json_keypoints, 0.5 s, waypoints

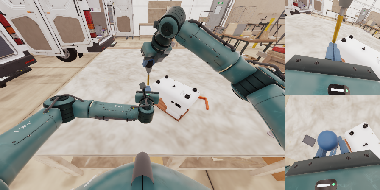R 572 -30 363, 56 26 -79, 42 -91 1, 36. L 559 -31 224, 99 -9 -13, -9 -100 0, 2. Base. Head 0 40. Camera 115 0 544, 77 0 -64, 0 -100 0
{"right": {"points": [504.4, -60.5, 457.4, 560.0, -4.3, 362.9, 583.7, -54.9, 363.2]}, "left": {"points": [440.4, -20.0, 238.7, 558.0, -41.7, 223.6, 560.0, -20.0, 223.6]}, "base": [0.0, 0.0, 0.000], "head": [0.001, 0.698]}

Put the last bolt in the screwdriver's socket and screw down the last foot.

{"right": {"points": [500.2, -50.8, 459.6, 565.5, -8.4, 365.5, 578.2, -52.9, 365.6]}, "left": {"points": [440.2, -20.2, 238.7, 557.8, -41.0, 223.5, 559.6, -21.1, 223.5]}, "base": [0.0, -0.2, 0.000]}
